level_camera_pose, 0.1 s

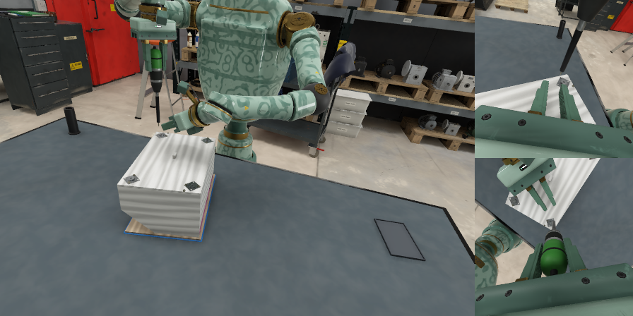R -217 181 787, -1 100 0, -74 -1 -67, 35. L -175 342 744, -74 50 46, 53 0 85, 20. Base. Camera 574, 5 51 86, 100 -10 0
R446545447499600500426499433035 L456586436426550546553500585020 B500500500

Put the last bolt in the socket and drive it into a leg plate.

R443551451500600501426500433025 L456576436426550546553500585020
